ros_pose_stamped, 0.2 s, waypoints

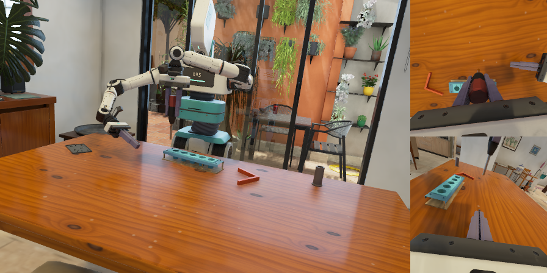R 508 -136 85, 16 89 -42, 98 -11 15, 2. L 519 48 271, 0 1 -100, 2 -100 -1, 35. Base. Camera 1725 634 500, -92 -32 -23, -35 93 10
right_pose: {position: {x: 0.5080, y: -0.1355, z: 0.0849}, orientation: {x: -0.599, y: -0.591, z: -0.440, w: 0.312}}
right_gripper: {position: 0.0018}
left_pose: {position: {x: 0.5193, y: 0.0484, z: 0.2713}, orientation: {x: -1.000, y: -0.009, z: 0.000, w: 0.003}}
left_gripper: {position: 0.0349}
base: {forward: 0.0000, left: 0.0000, turn_left: 0.000}

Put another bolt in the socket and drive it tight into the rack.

right_pose: {position: {x: 0.5114, y: -0.0423, z: 0.0964}, orientation: {x: -0.565, y: -0.499, z: -0.517, w: 0.407}}
right_gripper: {position: 0.0001}
left_pose: {position: {x: 0.5190, y: 0.0489, z: 0.2728}, orientation: {x: -1.000, y: -0.009, z: -0.001, w: 0.002}}
left_gripper: {position: 0.0000}
